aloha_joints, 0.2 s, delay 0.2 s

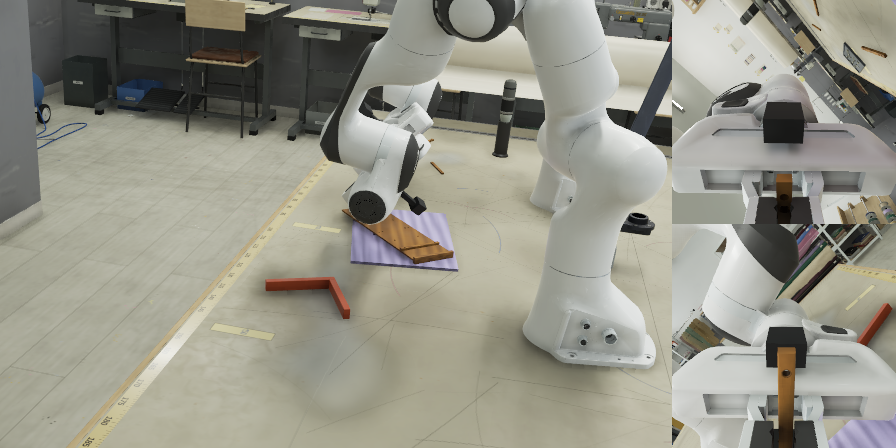R joints 20 20 7 138 114 79 -114, 454 29 196, 0 100 1, 69 0 -73, 11. L joints -33 28 48 144 96 67 60, 435 50 176, 0 -100 0, 68 0 -74, 7. Camera 202 1715 701, 19 -91 -37, -97 -23 7
[-0.574, 0.496, 0.843, 2.520, 1.681, 1.169, 1.042, 0.08, 0.348, 0.353, 0.114, 2.403, 1.986, 1.374, -1.992, 0.14]

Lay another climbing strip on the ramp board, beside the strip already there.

[-0.574, 0.496, 0.843, 2.520, 1.681, 1.169, 1.042, 0.27, 0.348, 0.354, 0.114, 2.403, 1.986, 1.375, -1.992, 0.00]
